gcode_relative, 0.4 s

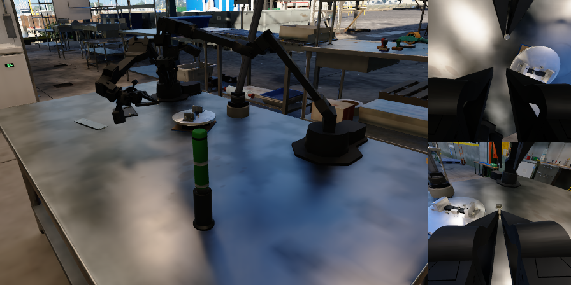R 395 -14 132, -64 72 -27, 70 69 17, 3. L 358 32 194, 0 0 -100, -71 -71 0, 18. Camera 915 945 438, -58 -71 -40, -77 64 -3

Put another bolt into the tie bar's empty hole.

T1 G91 G1 X-18.3 Y28.2 Z13.4 A-1.2 B11.8 C0.5 S0.0
